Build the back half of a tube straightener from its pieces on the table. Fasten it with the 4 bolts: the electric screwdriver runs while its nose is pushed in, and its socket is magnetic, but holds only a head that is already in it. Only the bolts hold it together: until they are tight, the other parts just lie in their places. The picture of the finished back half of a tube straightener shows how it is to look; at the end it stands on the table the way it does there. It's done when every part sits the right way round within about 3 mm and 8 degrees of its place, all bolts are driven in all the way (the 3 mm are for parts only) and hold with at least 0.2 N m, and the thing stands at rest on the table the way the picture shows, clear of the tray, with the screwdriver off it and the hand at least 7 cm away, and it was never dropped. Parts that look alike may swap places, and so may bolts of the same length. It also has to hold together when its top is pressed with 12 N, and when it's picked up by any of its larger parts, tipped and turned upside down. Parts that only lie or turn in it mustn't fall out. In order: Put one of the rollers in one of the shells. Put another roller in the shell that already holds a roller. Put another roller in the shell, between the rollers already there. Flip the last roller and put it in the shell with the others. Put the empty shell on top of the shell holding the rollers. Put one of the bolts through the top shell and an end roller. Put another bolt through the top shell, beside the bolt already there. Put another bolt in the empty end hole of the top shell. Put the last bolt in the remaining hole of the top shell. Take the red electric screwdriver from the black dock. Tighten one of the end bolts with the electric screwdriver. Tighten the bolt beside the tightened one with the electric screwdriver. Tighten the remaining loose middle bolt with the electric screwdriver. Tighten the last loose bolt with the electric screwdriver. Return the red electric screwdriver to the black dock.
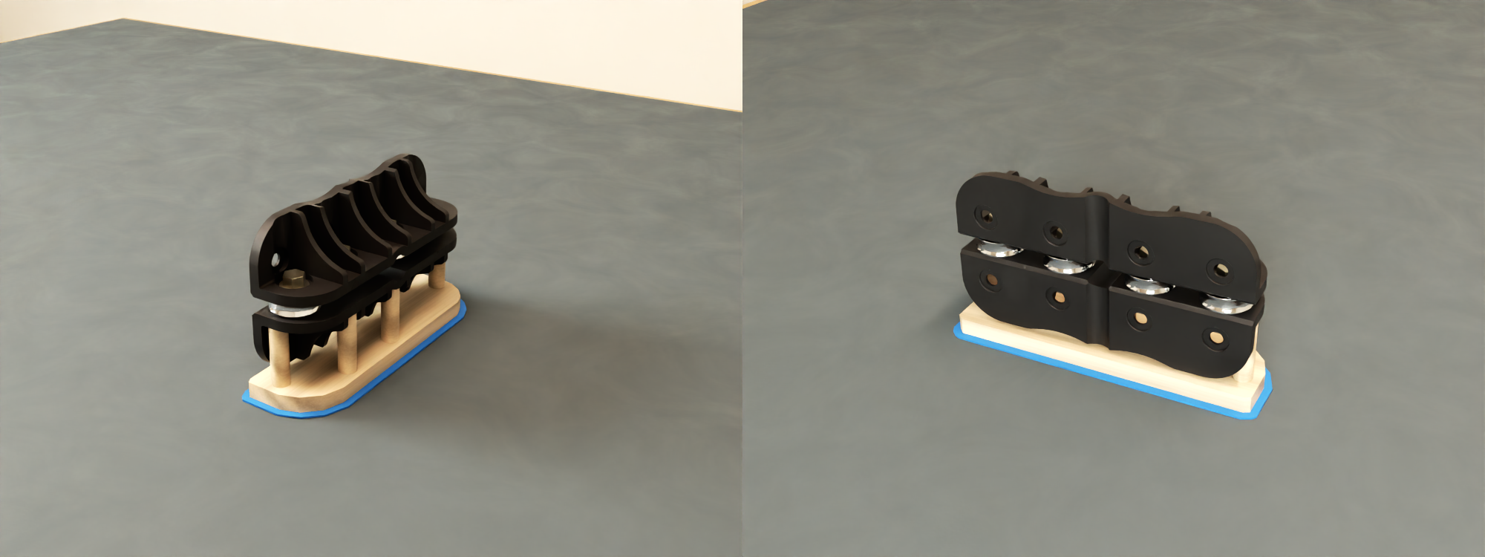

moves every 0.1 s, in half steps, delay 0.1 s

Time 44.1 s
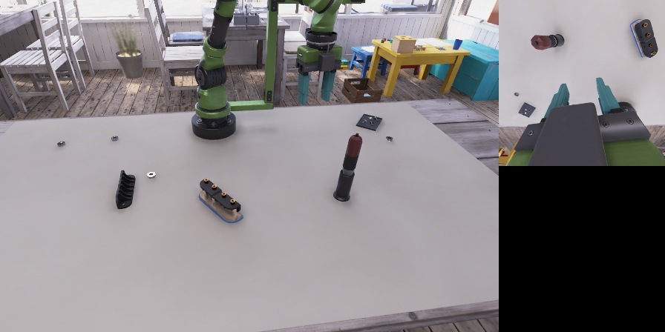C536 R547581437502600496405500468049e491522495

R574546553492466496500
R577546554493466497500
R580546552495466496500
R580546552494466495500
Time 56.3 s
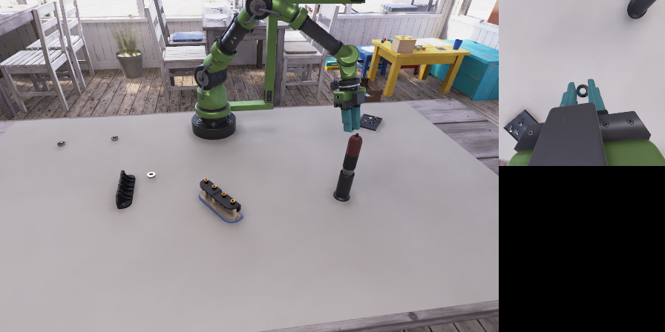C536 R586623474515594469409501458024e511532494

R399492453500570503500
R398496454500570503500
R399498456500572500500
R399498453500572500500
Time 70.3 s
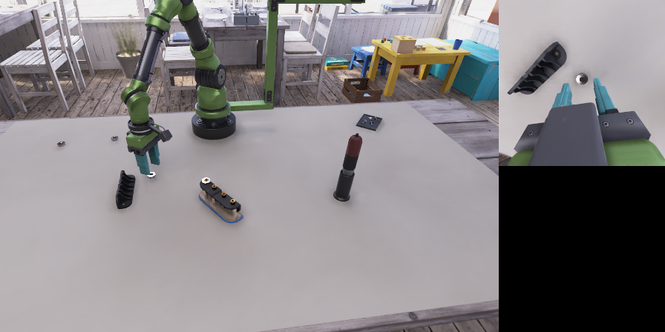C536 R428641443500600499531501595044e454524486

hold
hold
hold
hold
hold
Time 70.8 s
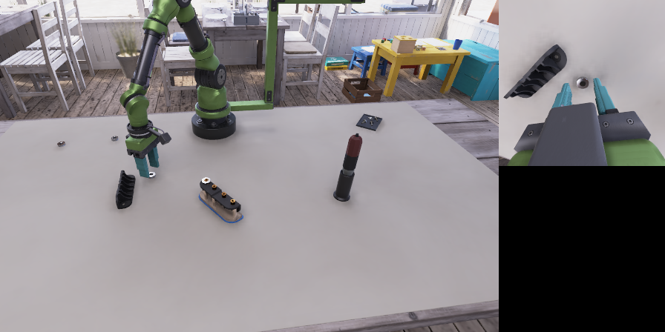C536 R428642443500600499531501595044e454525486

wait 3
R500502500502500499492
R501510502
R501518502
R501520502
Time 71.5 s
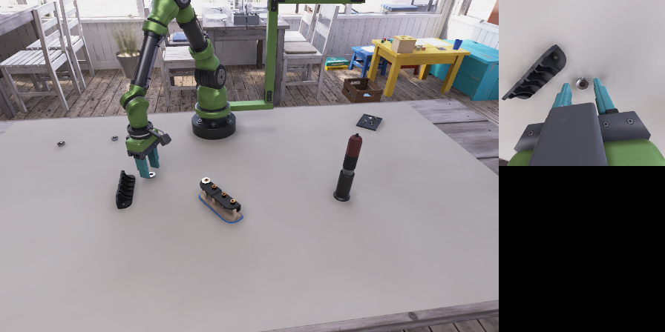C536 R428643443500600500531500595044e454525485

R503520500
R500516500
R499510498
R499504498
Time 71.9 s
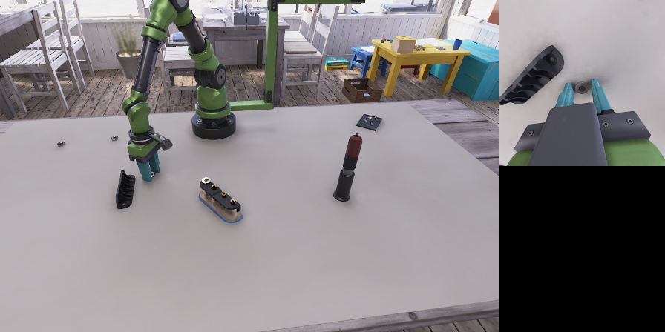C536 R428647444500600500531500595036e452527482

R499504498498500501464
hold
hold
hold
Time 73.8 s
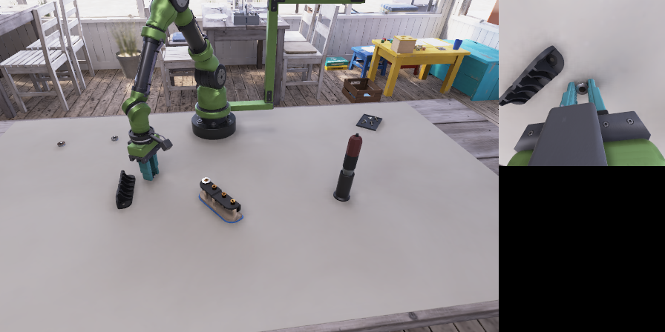C536 R428647444500600500531500595025e453527482

R504484495500494500500
R515470490500486500500
R528460481500474500500
R543452470500460500500
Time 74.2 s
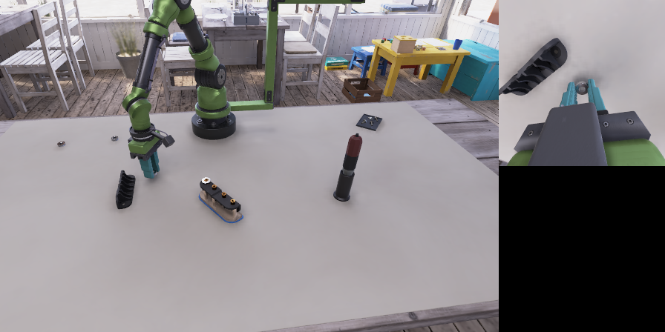C536 R430643442500600500524500597025e454526484

R558446464500446500500
R571446458500436500500
R578452451500430500500
R582464446500424500500
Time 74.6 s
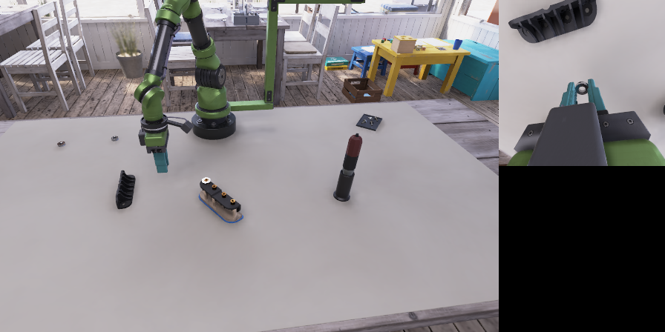C536 R443632434500600500482500598025e460522489

R586478442502420499500
R587490439502418499500e502514467
R589496438499416498500
R590500440499416498500
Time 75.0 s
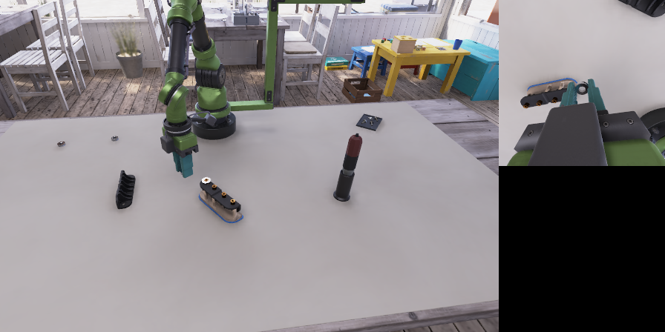C536 R461627421500600500430499571025e462524485

R593502440499418498500
R589502443500420500500
R586500445500422500500
R576502452499430498500
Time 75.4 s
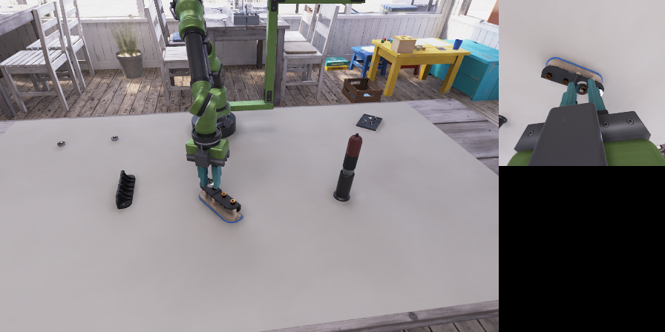C536 R483628407500600500401500511025e466531472

R563506461499442498500
R544512472499460498500
R525518483500478500500
R509516491
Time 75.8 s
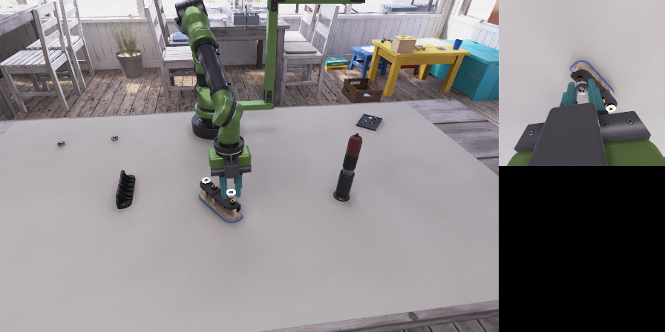C536 R493629401501600500402501481025e468536466

hold
R500502500497500500500
hold
R500500500500500500500
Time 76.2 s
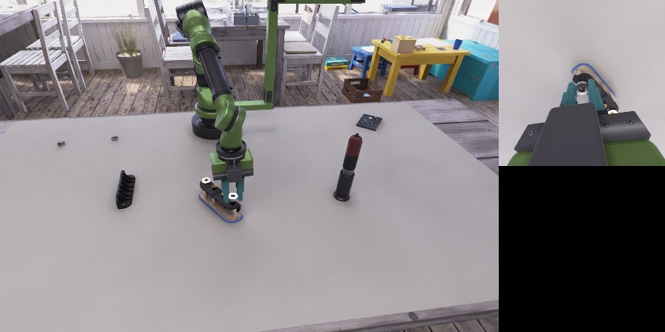C536 R493631401500600499402500479025e468537465

hold
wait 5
R500502500
R499504498
R499508498
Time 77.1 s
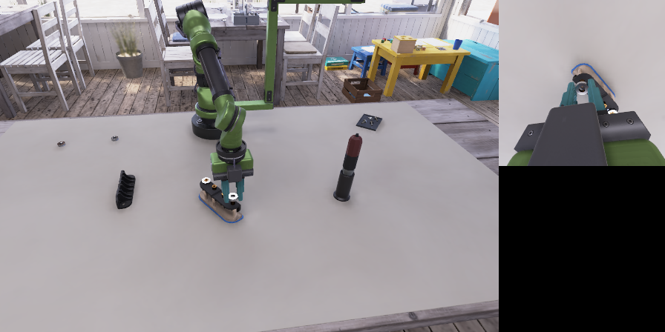C536 R493631400500600500402500479025e468538464

R499508498
R500506500
R501504502
R501506502
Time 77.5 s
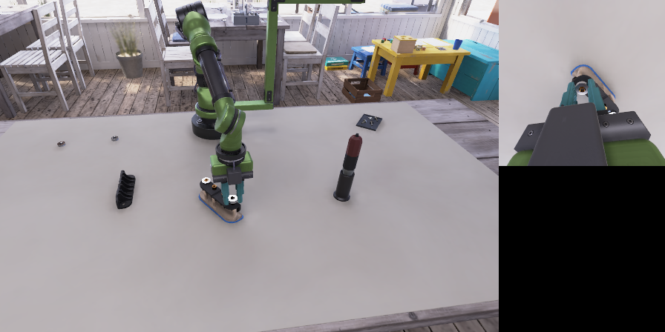C536 R493633400500600500402500479025e468538464

R500506500
R500508500
R500510500
R500510500
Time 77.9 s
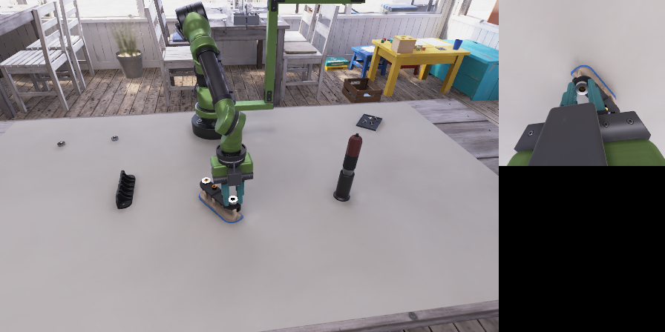C536 R493634400500600500402500479025e468539464

R500510500
R500506500
hold
hold
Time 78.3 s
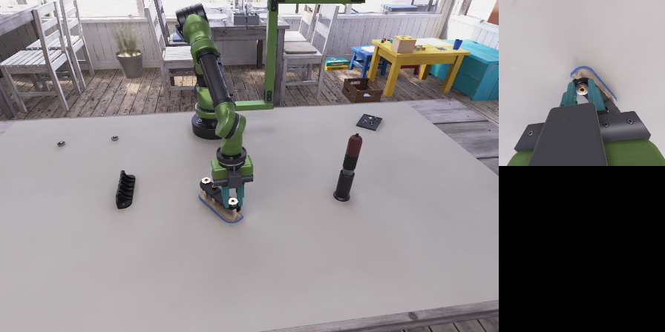C536 R493635400500600500402500479025e468539463

hold
hold
R500504500500500500515
R500504500500500500510
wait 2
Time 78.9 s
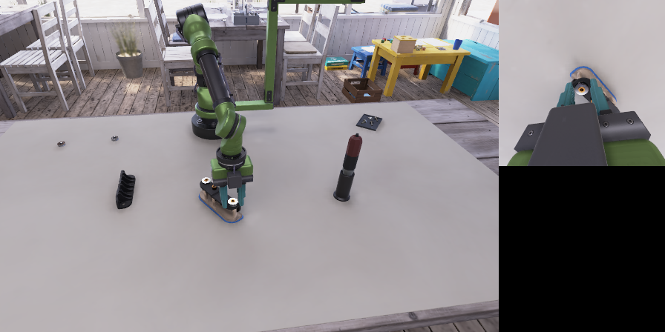C536 R493635400500600500402500479036e468539463

hold
hold
hold
hold
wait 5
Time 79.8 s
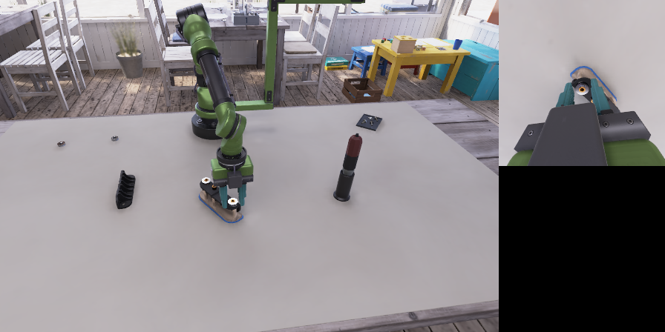C536 R493635400500600500402500479035e469539463

hold
hold
hold
hold
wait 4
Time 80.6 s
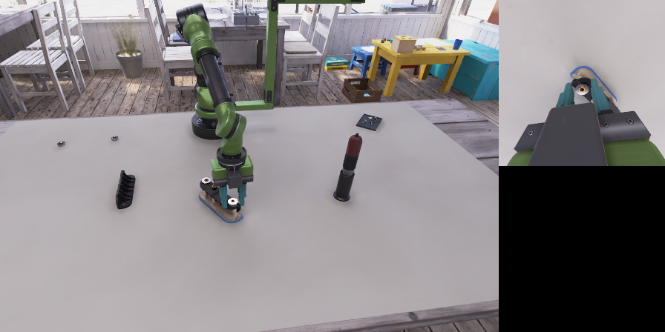C536 R493635400500600500402500479035e469539463

hold
hold
hold
hold
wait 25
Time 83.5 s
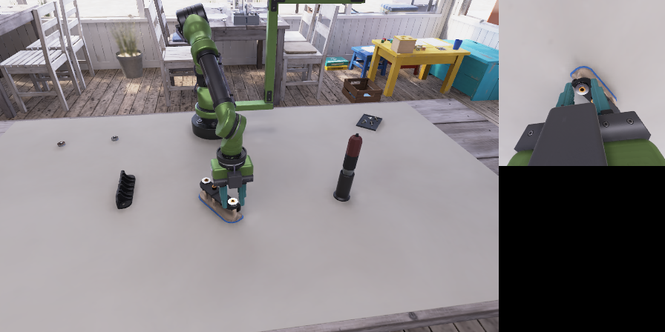C536 R493635400500600500402500479035e469539463

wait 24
R498496501
R498484501
R488472511
R472468527500500500510
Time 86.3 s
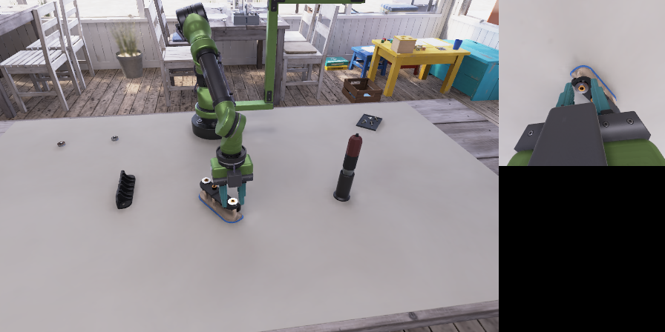C536 R493634401500600500402500479035e468539464

R455468544
R440468557
R430468564
R422470567
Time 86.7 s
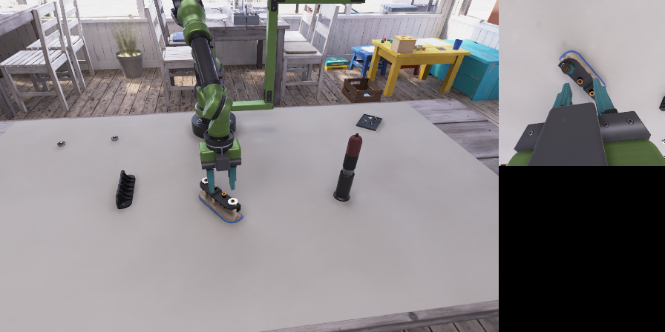C536 R482626411500600500402500479045e463528477

R418474567
R416478568
R417482570
R419486573
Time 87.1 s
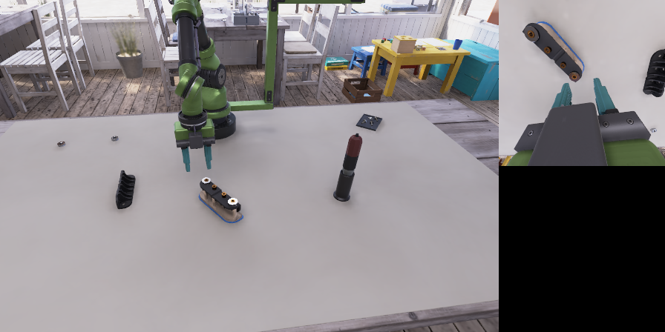C536 R467622423500600499402500479045e461522489

R418490574
R417494573
R417498573
R417500573
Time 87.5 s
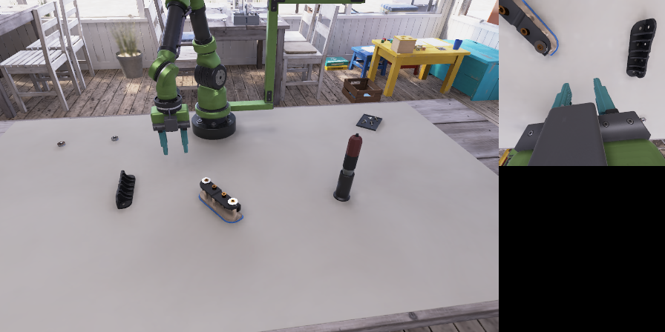C536 R449619439500600499402500479045e462518502

R417502570
R417502570
R417502570
R415506571
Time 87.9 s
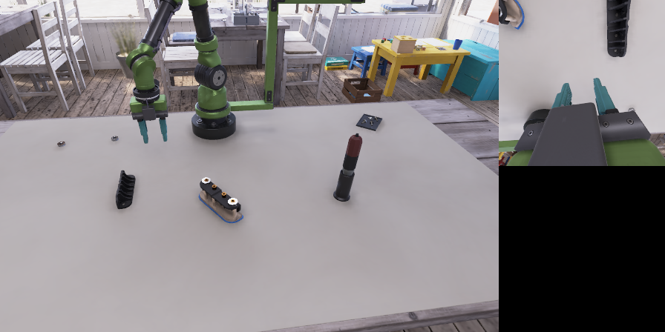C536 R432620454500600499402500479045e463517509

R417512573
R417516573e482504491
R420522570
R423526571
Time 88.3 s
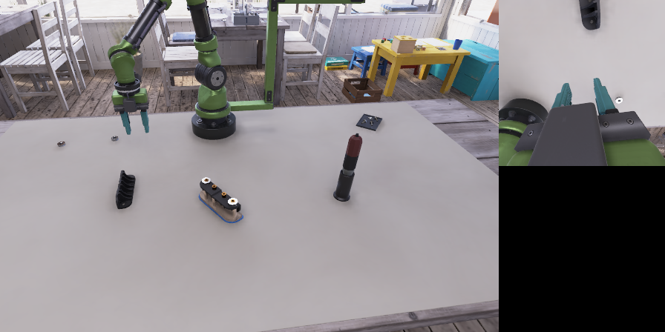C536 R412622471500600499402500479045e459517509

R422532574500500500500e459512473
R423538568
R426542566e447522456
R428544565e442530452
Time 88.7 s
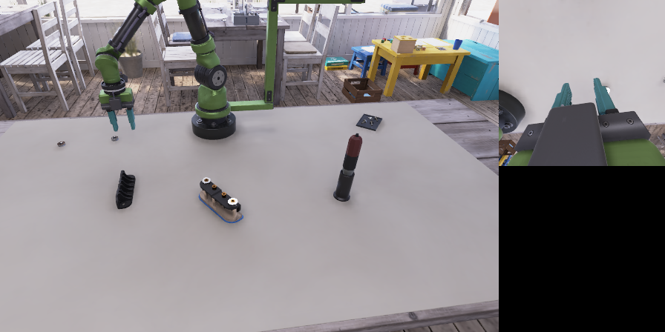C536 R395630486501600499402500479045e449521502

R437542553e445532453
R447538542e449534462
R463534528
R479528515e472522478
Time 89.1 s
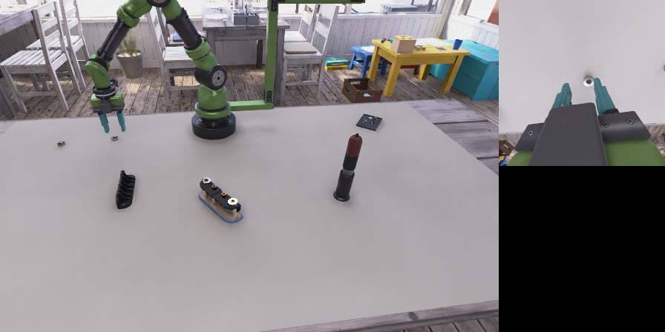C536 R384638496500600499402500479045e440526495

R491518504
R497508500
hold
hold
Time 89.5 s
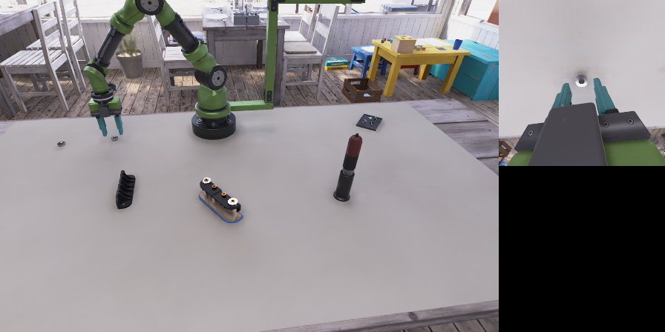C536 R381642498500600499402500479045e436529492

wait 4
R500500500500500500492
R502506499
R502516496
R502522496e492512481
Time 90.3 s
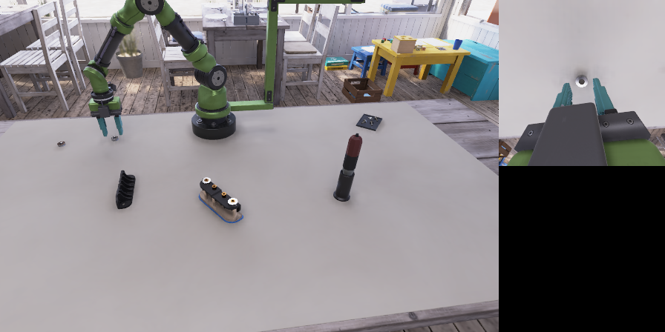C536 R381643498500600499402500479037e435530492

R502522499
R500518500
R500514500
R500508500
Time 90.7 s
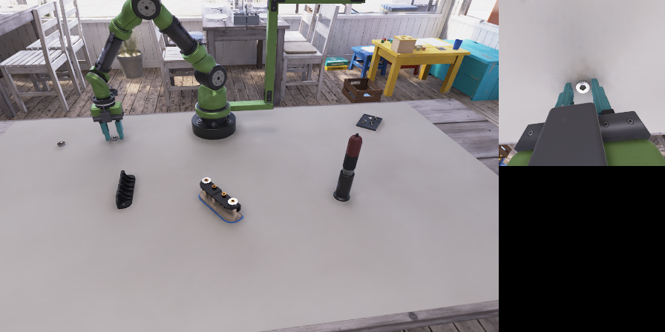C536 R381647498500600499402500479037e433532490

R500504500500500500463
hold
hold
hold
hold
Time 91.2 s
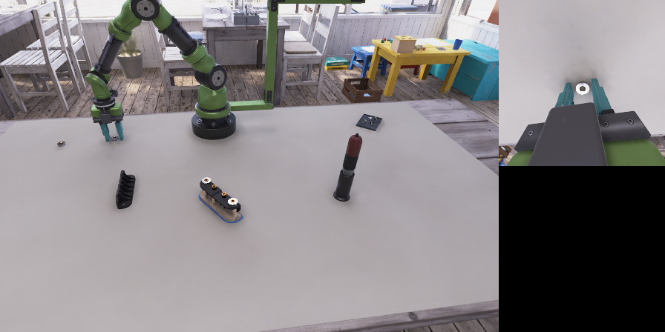C536 R381647498500600500402500479037e433532489

hold
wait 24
R502498499
R505488494
R513476484500498500500
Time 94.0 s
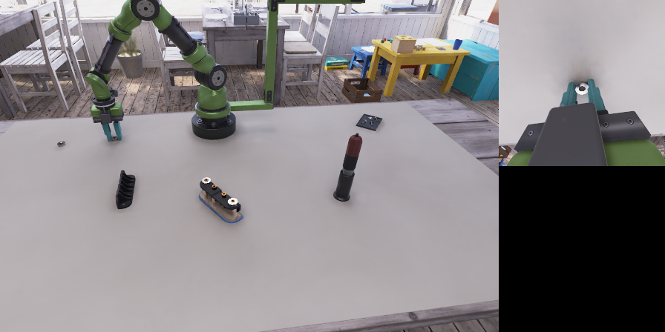C536 R381647498500600500402500479025e433532489

R527468472500496500500
R544462462500494500500
R561458450500492500500e571468504
R569458442502490499500
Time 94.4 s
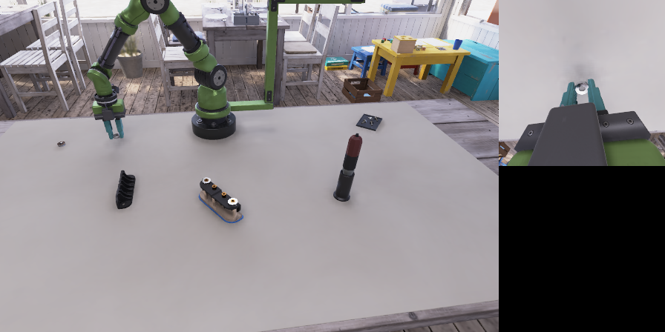C536 R387641492499600499403499476025e441527490

R574460439502488499500
R576466437500488500500
R577472436499488498500
R580480432499490498500
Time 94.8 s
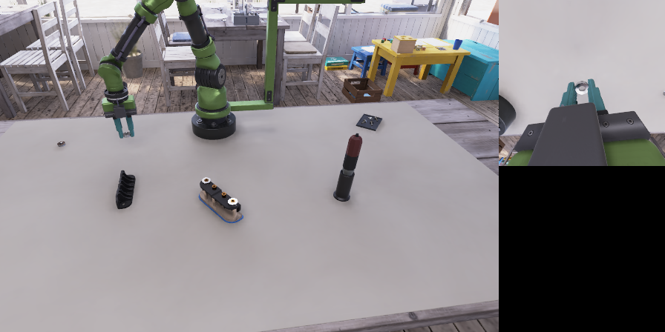C536 R402632479499600500405499468025e457521495

R582484428499490498500
R585490426500488500500
R585494426500488500500
R583496427499488498500
